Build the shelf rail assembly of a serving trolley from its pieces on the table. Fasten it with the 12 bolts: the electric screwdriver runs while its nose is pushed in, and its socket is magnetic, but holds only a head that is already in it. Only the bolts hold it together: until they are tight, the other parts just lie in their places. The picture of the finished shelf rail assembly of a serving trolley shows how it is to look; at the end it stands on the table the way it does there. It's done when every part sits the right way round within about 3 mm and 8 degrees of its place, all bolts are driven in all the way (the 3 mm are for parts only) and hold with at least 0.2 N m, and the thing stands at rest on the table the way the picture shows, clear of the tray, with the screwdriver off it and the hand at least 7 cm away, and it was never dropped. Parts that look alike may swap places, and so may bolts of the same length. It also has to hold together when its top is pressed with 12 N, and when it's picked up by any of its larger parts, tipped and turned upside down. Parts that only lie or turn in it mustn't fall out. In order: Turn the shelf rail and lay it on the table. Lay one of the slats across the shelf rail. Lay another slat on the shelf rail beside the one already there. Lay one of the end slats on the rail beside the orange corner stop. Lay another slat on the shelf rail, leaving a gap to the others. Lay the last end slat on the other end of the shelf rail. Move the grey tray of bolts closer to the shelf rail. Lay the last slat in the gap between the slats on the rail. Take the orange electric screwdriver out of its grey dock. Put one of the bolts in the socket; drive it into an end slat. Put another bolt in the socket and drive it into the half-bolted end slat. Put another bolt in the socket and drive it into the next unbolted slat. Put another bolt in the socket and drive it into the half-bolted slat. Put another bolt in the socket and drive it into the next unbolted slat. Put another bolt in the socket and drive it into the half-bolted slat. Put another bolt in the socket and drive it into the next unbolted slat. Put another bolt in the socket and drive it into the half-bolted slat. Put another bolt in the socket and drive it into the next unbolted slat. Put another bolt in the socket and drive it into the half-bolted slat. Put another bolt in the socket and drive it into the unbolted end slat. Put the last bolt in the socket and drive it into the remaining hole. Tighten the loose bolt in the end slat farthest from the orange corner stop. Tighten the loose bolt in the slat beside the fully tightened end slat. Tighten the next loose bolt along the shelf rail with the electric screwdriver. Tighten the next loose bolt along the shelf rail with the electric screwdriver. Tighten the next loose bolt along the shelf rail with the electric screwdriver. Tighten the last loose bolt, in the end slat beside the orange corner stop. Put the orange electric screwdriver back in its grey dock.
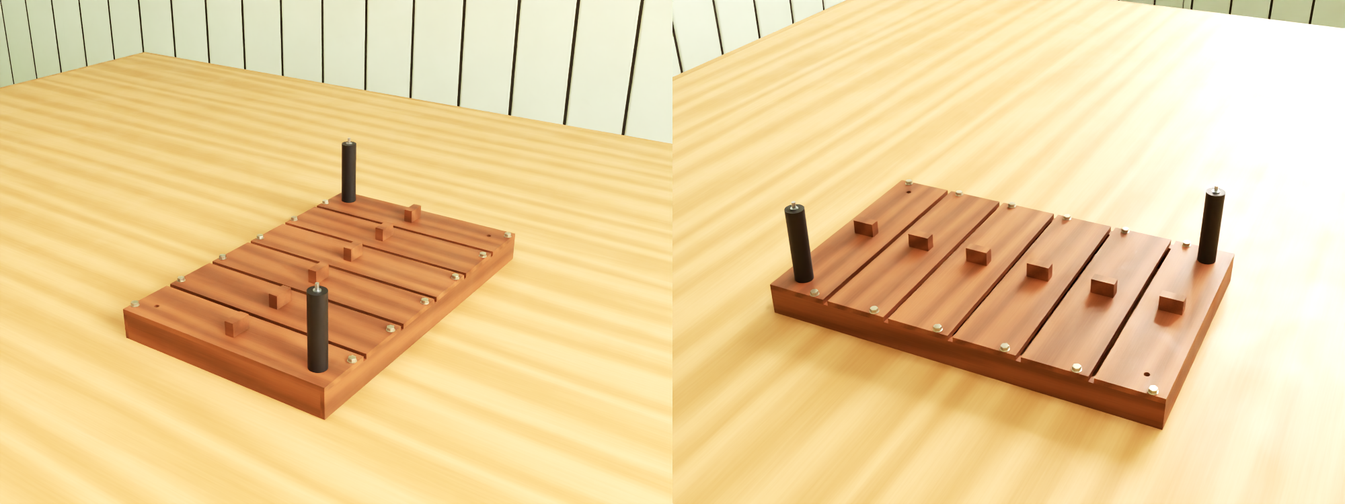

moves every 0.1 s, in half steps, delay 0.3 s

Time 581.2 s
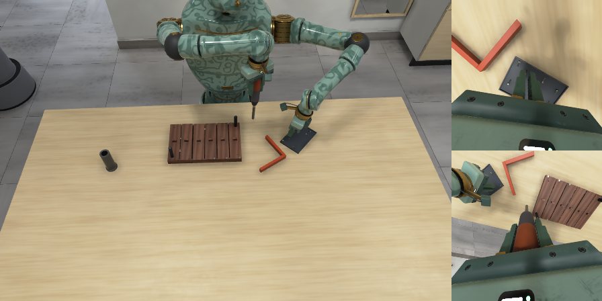C555 R528727477499600498414498449034e457685492 L570789477480598502543507590007e626711524

L534502507499504487500
hold
R499498504 L503498503
hold
hold
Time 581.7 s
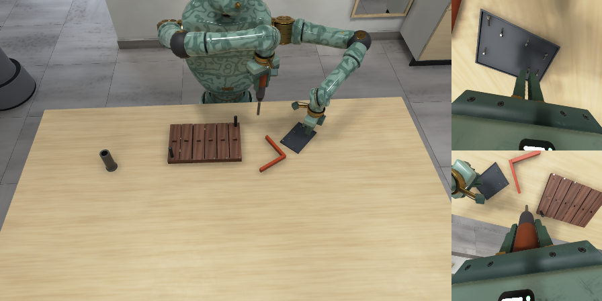C555 R532726480499600498414498449034e461685494 L589791480499600501552500585007e631714533

hold
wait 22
L500500500
L500504500
L500508500
L501514498
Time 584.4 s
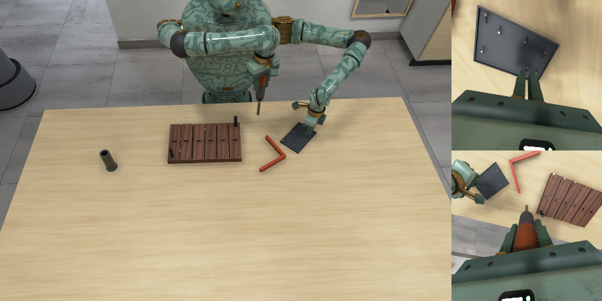C555 R532726480499600498414498449034e461685493 L589791481500600501552499585007e631714533

L503516499
L502516501
L499512502
R499496502 L500508500
L500504500
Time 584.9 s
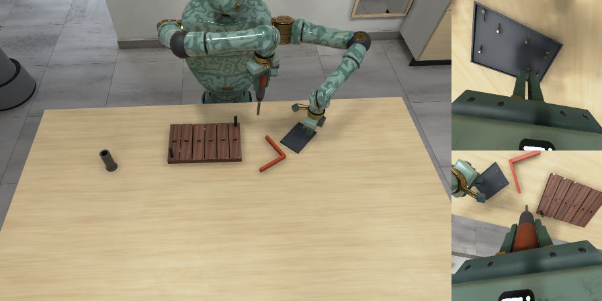C555 R532726480499600498414498449034e461685493 L590794480500600501552499585007e631715532

L500502500
L500502500
hold
hold
L502502501500502500493
hold
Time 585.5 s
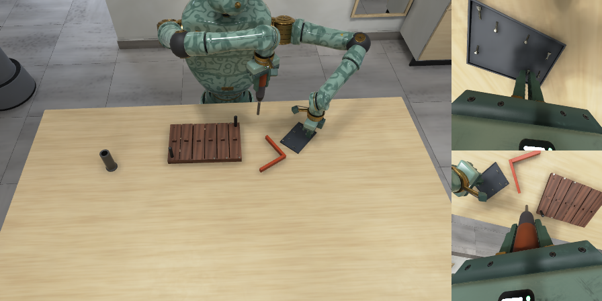C555 R532726480499600498414498449034e461685493 L590796480500600501552499585007e630716531

L500502500500500500500
hold
hold
hold
hold
hold
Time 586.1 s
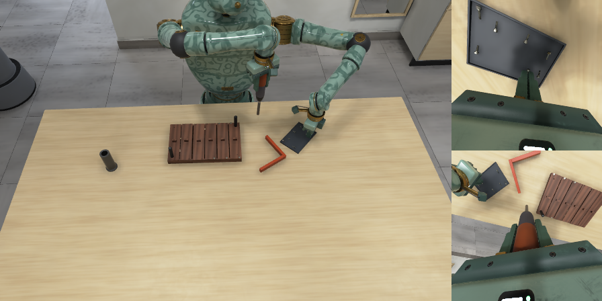C555 R532726480499600498414498449034e461685493 L590796480500600501553499585001e630716531

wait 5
L501498503
L501492503
L495484502500498504500
L488476502501496509500
L473474502503494520500
L456474502504490534500
L445476502506486545500
L441476502507482552500
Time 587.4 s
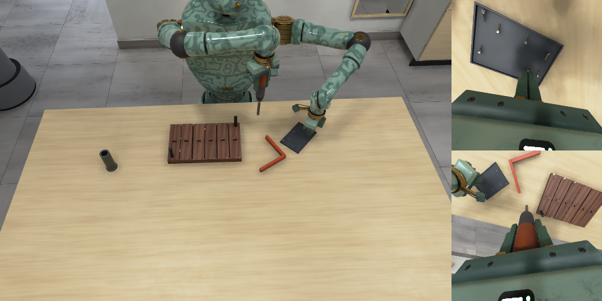C555 R532726480499600498414498449034e461685493 L589794480497600501551500586001e631715533

L437476503510482558500
L430476503511482560500
L426476501514482563500
L426476501516482564500
L428474502516484562500
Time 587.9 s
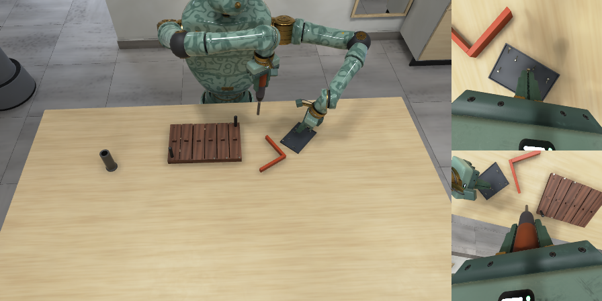C555 R532726480499600498414498449034e461685493 L575788481458591505537512592001e633719537

L434470504518488559500
L436468505520490559500
L436466505520490559500e488528480
L438470504519492555500
L444474501517494545500
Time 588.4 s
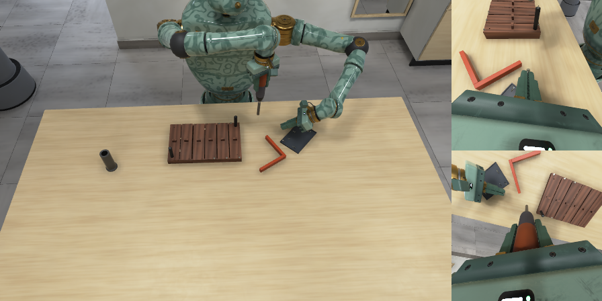C555 R532726480499600498414498449034e461685493 L556781481416554507516512598001e632725536

L448482501513496533500
L449486504507498520500
L452490507505500510500
L458492507
L470494505
